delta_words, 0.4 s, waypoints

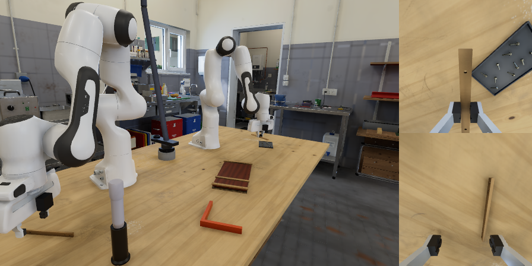R -437 390 551, 0 100 0, 6 0 100, 68. L 419 375 1530, 0 100 1, 87 0 49, 12. Camera 464, 1 23 97, 100 -2 0

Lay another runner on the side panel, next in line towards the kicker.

L left 34 up 6 near 142 tipnear 1 ccw 12 close 10
